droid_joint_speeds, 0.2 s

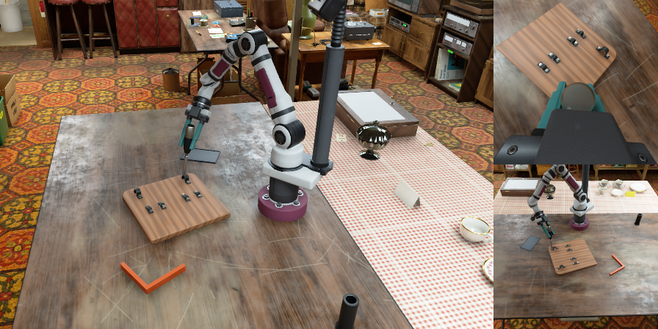R joints 104 28 110 -117 -73 57, 57 -363 161, 62 1 -78, 17 -98 11, 32. Camera 1142 506 932, -74 -42 -52, -51 86 3

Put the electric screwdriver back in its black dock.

[-0.02, 0.07, 0.03, 0.01, 0.10, -0.10, 1.00]
